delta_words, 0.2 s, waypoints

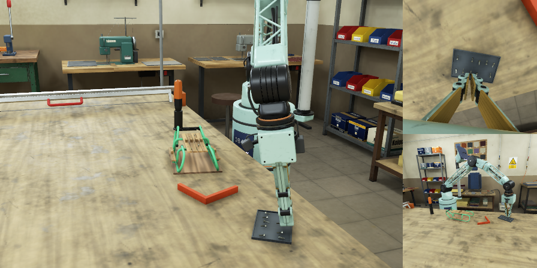R 220 506 935, 17 99 -3, 19 0 98, 6. Base. Camera 547, 0 30 95, 100 -1 0

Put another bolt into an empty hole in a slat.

R left 12 up 29 away 22 tipnear 1 tipright 3 close 6 B500500500
